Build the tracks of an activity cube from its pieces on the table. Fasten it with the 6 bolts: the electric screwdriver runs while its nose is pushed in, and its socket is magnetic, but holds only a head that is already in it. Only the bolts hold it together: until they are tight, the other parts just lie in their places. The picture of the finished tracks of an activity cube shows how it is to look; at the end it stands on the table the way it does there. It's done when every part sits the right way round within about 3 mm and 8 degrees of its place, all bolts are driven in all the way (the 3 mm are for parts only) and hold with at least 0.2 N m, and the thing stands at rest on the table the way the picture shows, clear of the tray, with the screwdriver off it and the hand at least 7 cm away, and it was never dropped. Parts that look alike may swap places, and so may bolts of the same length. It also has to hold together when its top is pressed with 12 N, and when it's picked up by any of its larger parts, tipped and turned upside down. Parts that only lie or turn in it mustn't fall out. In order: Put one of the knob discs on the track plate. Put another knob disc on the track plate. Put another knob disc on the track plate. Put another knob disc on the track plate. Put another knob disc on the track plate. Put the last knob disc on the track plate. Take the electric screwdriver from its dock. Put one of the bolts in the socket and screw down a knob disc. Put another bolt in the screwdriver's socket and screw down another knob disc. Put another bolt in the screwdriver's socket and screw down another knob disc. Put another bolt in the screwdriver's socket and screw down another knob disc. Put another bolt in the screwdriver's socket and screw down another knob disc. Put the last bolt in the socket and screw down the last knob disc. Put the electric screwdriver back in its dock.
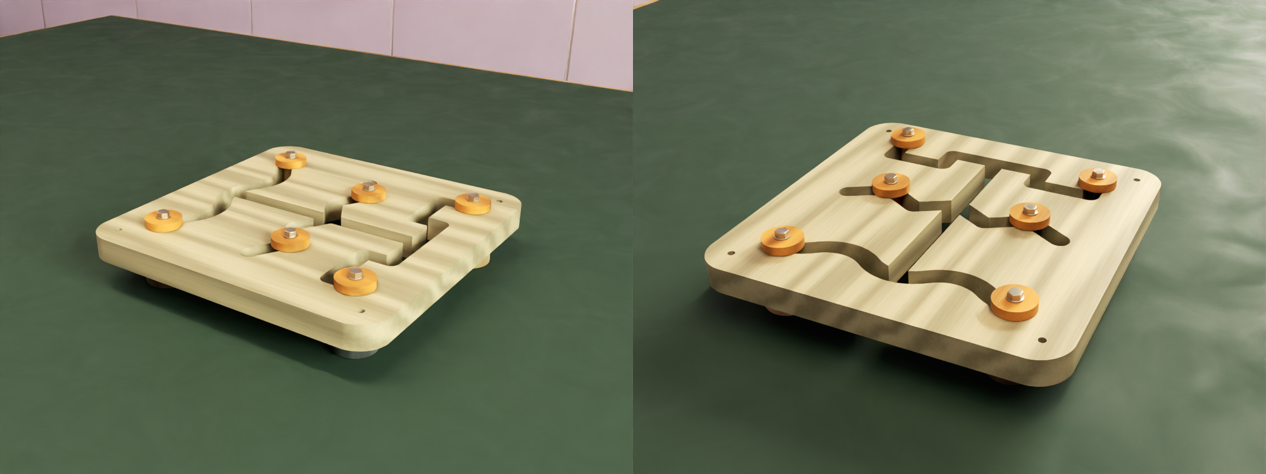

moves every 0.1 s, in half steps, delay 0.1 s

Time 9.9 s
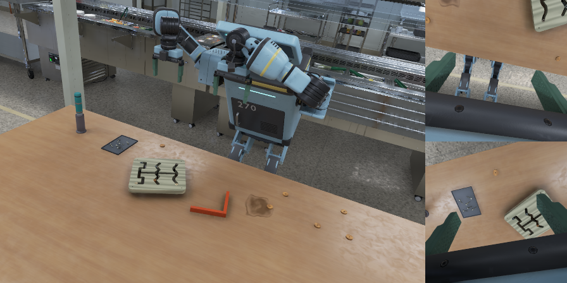C530 R464626596501600501590500457110e452582672 L528620542500600500410500543110e596598524

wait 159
E499500
E486494
E462482
E437471
E428467
E442474
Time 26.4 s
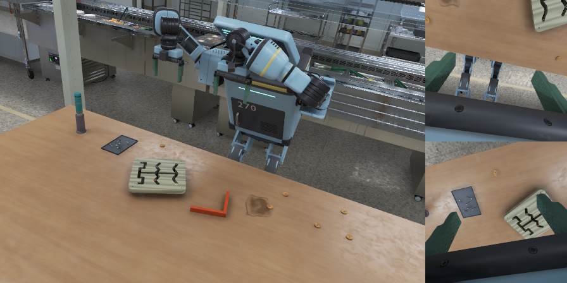C530 R464626596501600501590500457110e452582672 L528620542500600500410500543110e596598524

hold
hold
hold
hold
hold
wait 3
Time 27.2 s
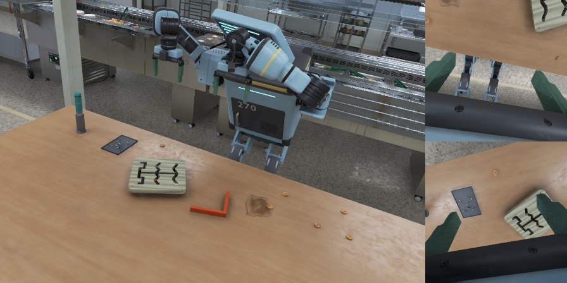C530 R464626596501600501590500457110e452582672 L528620542500600500410500543110e596598524

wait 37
L500500500500500500460
L507510493500500500460e513498496
L515522487500500500460e530494490
L524532479500500500460e544490484
L530542473500500500461e552488484
L538558464e562498480
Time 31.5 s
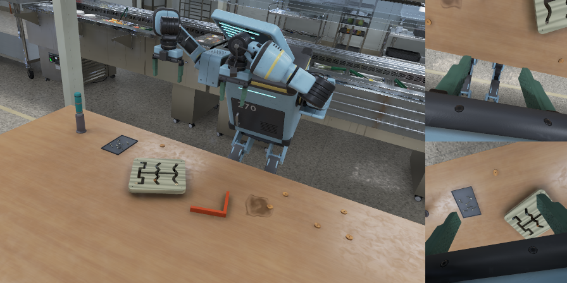C530 R464626596501600501590499457110e452582672 L532625539500600500410500543056e604596521

L546570459
L551574454
L553578454
L552574453e565542477
L551572452
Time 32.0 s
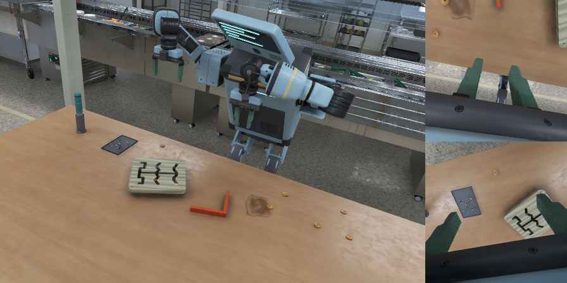C530 R464626596501600501590499457110e452582672 L545645527500600500410500543038e621606514

L552572453
L554574457
L555574459
L554574457e561538498
Re500498500 L552574456
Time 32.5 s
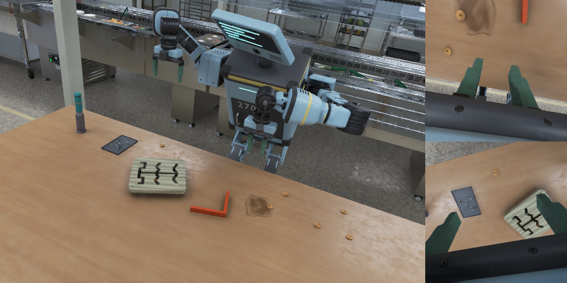C530 R464626596501600501590499457110e452583672 L559665515500600500410500543038e638618511

L551574454e551544503
L546572456
L546578459
L539572463
L534572469
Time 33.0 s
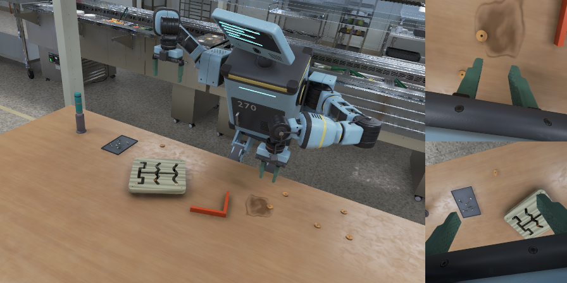C530 R464627596501600501590499457110e452582672 L573686503500600500410500543038e650629512

L524570479
L515566487
L507552493
L503536497
L500520500
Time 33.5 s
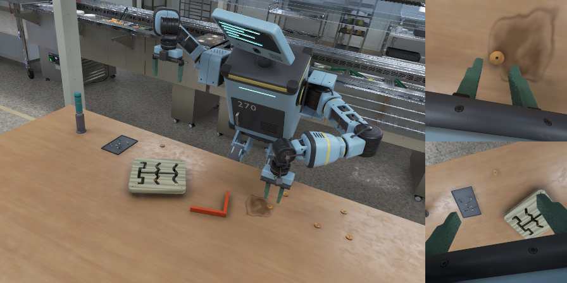C530 R464626596501600501590499457110e452582672 L577703499500600500410500543038e652636513

hold
hold
hold
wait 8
L497510503
L496520504
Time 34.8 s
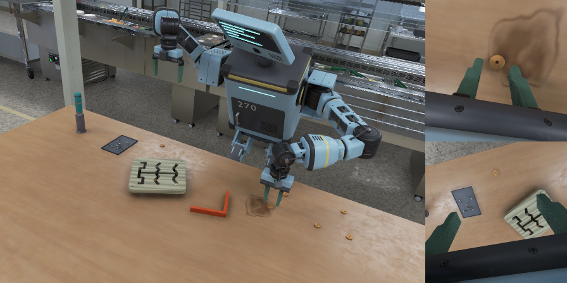C530 R464626596501600501590500457110e452582672 L577704499500600500410500543038e652637513

L497526503
L497526500
L499518501
hold
hold
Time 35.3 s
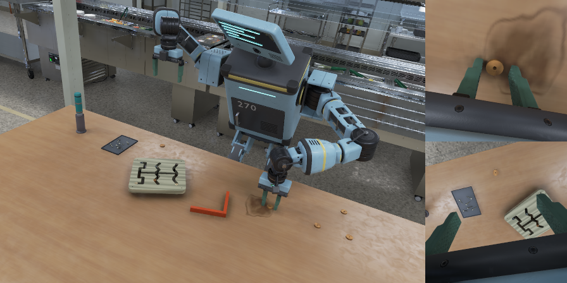C530 R464626596501600501590500457110e452582672 L577710500500600500410500543038e651640513

L499500499500500500477
hold
L500500500
hold
hold
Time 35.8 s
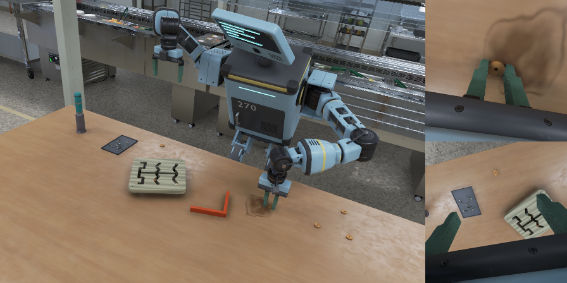C530 R464626596501600501590500457110e452582672 L577710500500600500410500543023e651640513

hold
L500500500500500500490
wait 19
R500502500499502496500
R500504500496506493500
R500506500494510489500e496516513
R501508499493510484500e497518517 Le500492497
R503510497490512482500e493524518
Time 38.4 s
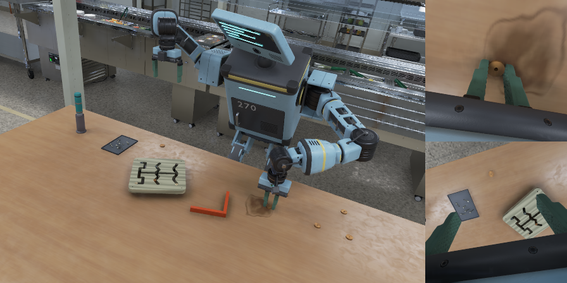C530 R464628596509600497587490452110e451585675 L577710500500600500410500543023e651639513

R503512494489516477500e490530521
R504514493487518473500e487536521
R506514489486520469500e486542523
R510512484486522466500e485546521
R511512480486522463500e483554517
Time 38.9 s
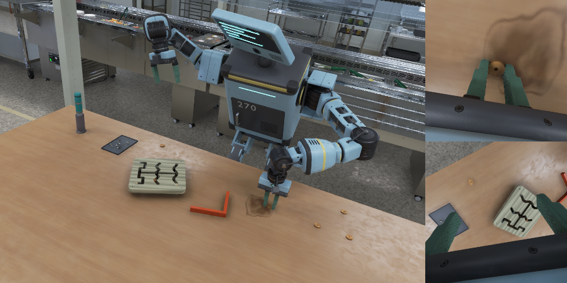C530 R465631594533592481571462440110e447595680 L577710500500600500410500543023e651638513

R513510476484522459500e483558514
R515508470486522455500
R520504466487520453500
R522502460490518451500
R524500456491518449500e483564489
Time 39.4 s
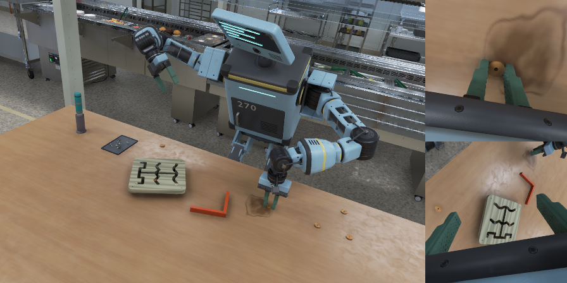C530 R470633585562568461535431436110e442613682 L576710500500600500410500543023e651638513

R527496453493516448500e482566482
R529492448495514448500
R535490442500512446500
R538492442504508445500e483560455
R539488440507506448500e486552449 Le503504500
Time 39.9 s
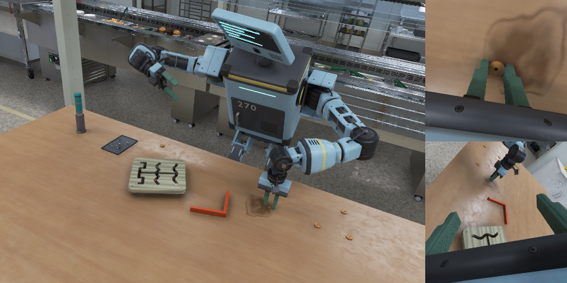C530 R479632571582530452490424435110e437630673 L577710500500600500410500543023e651638513

R544488439510504453500e486542444
R553484435514502452500e487538434
R556486437515498456500e490528431
R555494442518498462500e493520431
R559496443522496466500e495514431
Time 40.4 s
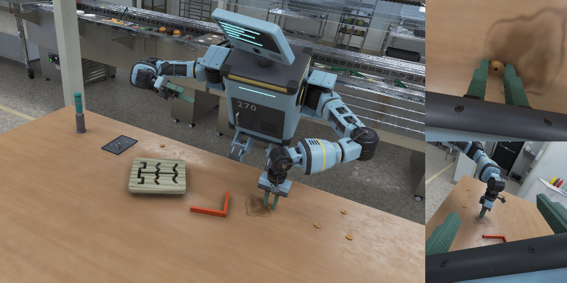C530 R493629554588501453462444426110e434639655 L577710500500600500410500543023e651639513

R561496447525496472500e498506431
R562502452525496474500e500500435
R562508454525496480500e501496436
R559508460524496484500e504490439
R556510463524496487500e505486443
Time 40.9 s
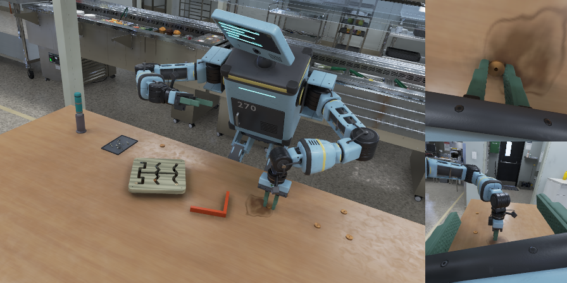C530 R510629541590492456456473414110e434639637 L577710500500600500410500543023e651639513

R552514467523496491500
R548516471523498494500e507482453
R542516477521498496500
R537514483518500498500e507478467
R531516486514500500500
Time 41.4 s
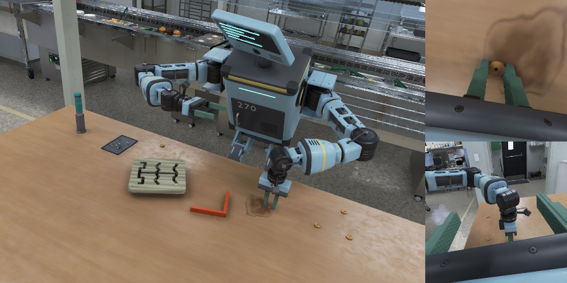C530 R523633534590495457457494410110e436635625 L577710500500600500410500543023e651639513

R524512487511500500500
R518512490511500500500e504484482 L500500500
R513506493
R507502499503500500500
R501500499
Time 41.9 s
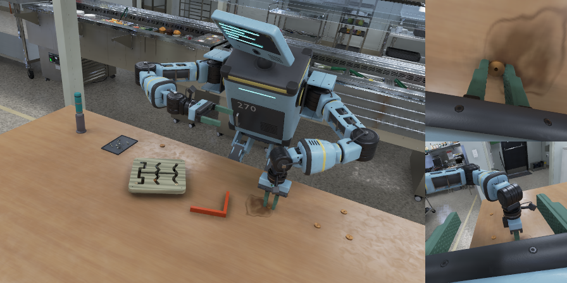C530 R528636532590498457457501410110e437632620 L577710500500600500410500543023e651639513

hold
hold
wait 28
R500500500500500500460 L500496500
R500500500500500500460 L501484499
R500500500500500500460 L503466500
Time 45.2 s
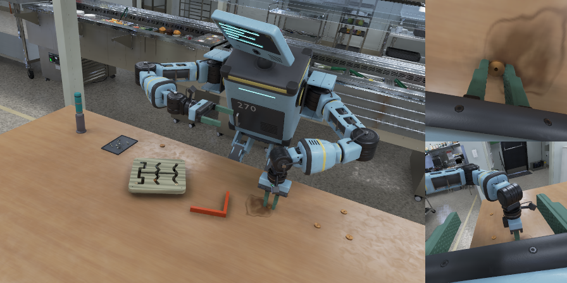C530 R528636532590498457457501410102e437632620 L577709500500600500410500543023e651639513

R500500500500500500460 L500442503500500503500
R500500500500500500460 L492422509504500510500e517466503
R500500500500500500472 L479410518511500523500
L463410528519500535500
L451416533524500549500
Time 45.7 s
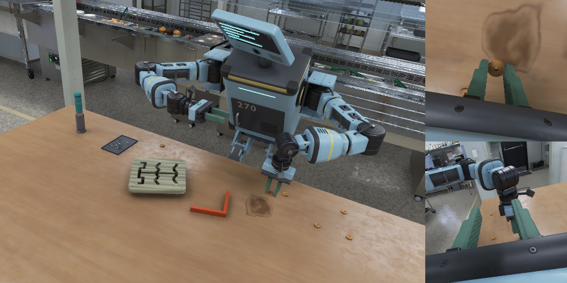C530 R527636532590498457457501410038e437632620 L573690502488599505411487543023e657632514

L439416536530500561500e540506517
L434414539531500565500
L431412541530500566500
L434414544531500568500
L437412544531500568500
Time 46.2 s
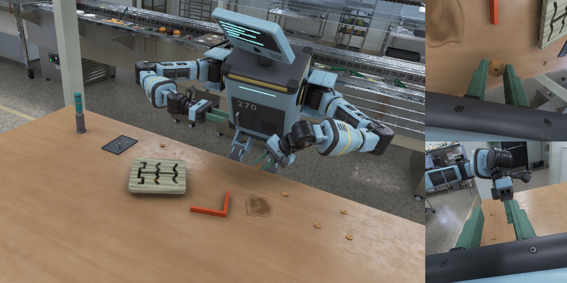C530 R528636532590498457457501410038e437632620 L556666513438573529435431532023e665637518

L438410543531500568500e506544508
L439410539530500563500
L442416533527500558500
L445426530524500549500
L446442529519500538500
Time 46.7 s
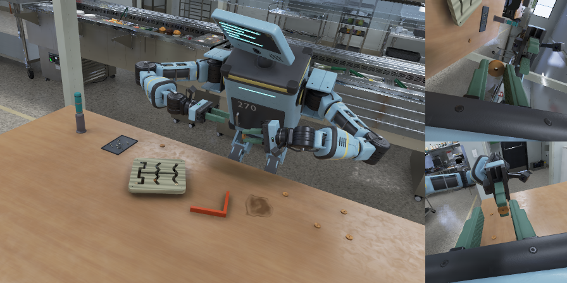C530 R528636532590498457457501410038e437632620 L541643523411518542484402508023e662651519

L449460526513500527500
L459480521
L472494514
R501500501 L486500509
hold
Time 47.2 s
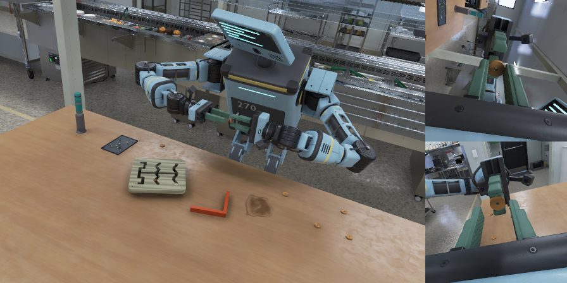C530 R527636532590498457457501410038e437632620 L530635529410501543500400501023e653655518

hold
hold
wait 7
R504500496 L500500500501500501500
R511502491
R517502489
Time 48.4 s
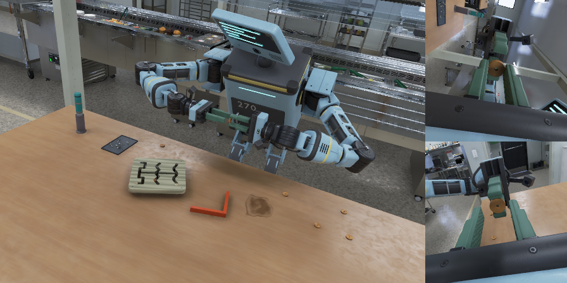C530 R529636531590498457457501410038e438632619 L530635529410500543500400500023e653656518

R518502490
R511502494
hold
R500500500
R500500500500500500477
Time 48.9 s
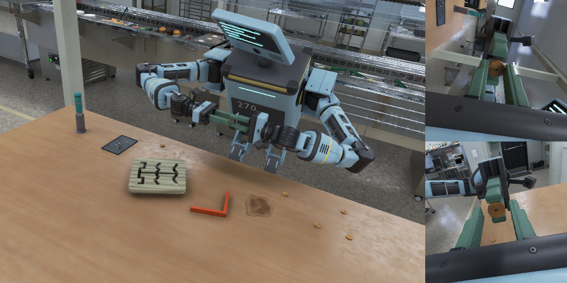C530 R531636529590498457457501410038e438632617 L530635529410500543500400500023e653656518

hold
hold
hold
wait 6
L499500499500500500515
Le503492497
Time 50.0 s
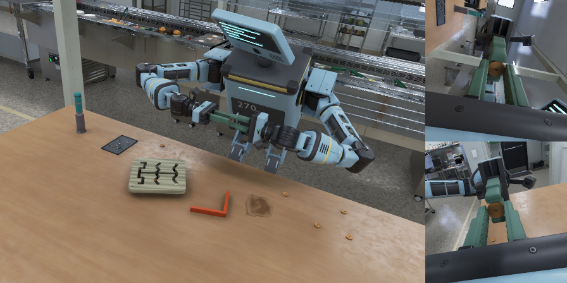C530 R531636529590498457457501410023e439632617 L530635529410500543500400500030e653656518

L500500500
hold
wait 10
R499500501 L503500500
R492500506 L511500497
R477502511500500503500 L524502493497500497500
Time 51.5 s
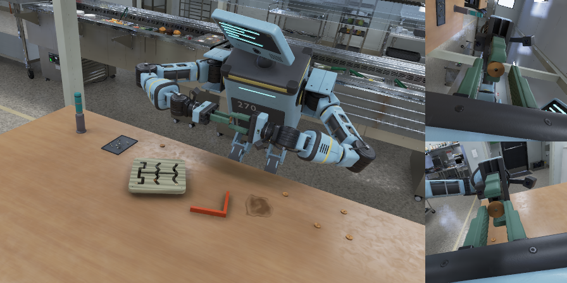C530 R531636530590498457457501410023e438633618 L530635529410500543500400500038e654655518

R456512516503500511500 L545516486493500487500
R434524519506498523500 L562534483489500475500
R419542516509498537500 L572558490483500460500
R412556512510498547500e496436533 L575576498476500448500
R407562509509496548500 L579584497473500442500e548434511
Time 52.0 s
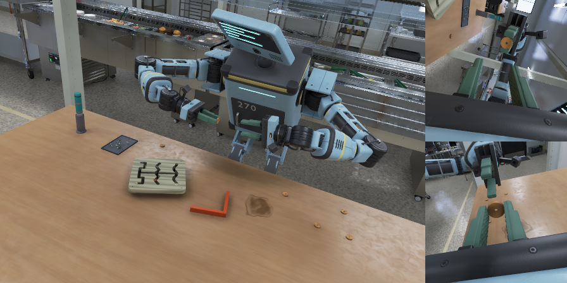C530 R515643534589519458458496409023e435622628 L545645526412525541477403511038e669643521

R405562508509496545500e501462516 L582586494471500441500
R405568508507496538500 L588592491471500438500
R410554506502494533500 L588578488470500439500
R411564510502494530500e500498506 L586586490473500439500
R407562512504492533500 L585582488473502439500
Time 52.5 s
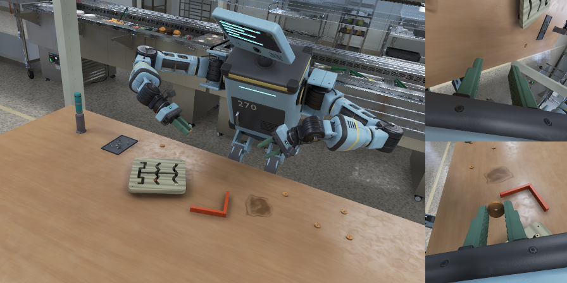C530 R489660536577552464465487407023e435618631 L569668524442577527431436533038e676634524

R407558512509492542500 L585576488473502439500
R405556510514492554500 L586572490473500442500
R405560510522492564500e517458466 L578574493476500451500e490498493
R411562510526490568500e518466456 L562574494481502459500
R412560512527490569500e515484453 L542572494487502470500
